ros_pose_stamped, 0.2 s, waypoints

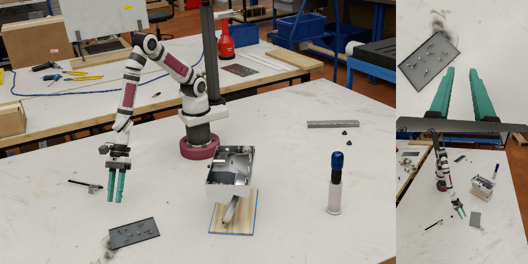R 276 -408 75, 46 -37 -81, -77 -62 -15, 26. Camera 1382 -471 818, -85 29 -45, 37 92 -10
pose: {position: {x: 0.2758, y: -0.4076, z: 0.0755}, orientation: {x: 0.849, y: -0.429, z: 0.302, w: 0.064}}
gripper: {position: 0.0260}

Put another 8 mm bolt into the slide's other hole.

pose: {position: {x: 0.2731, y: -0.3943, z: 0.0711}, orientation: {x: 0.877, y: -0.358, z: 0.317, w: 0.047}}
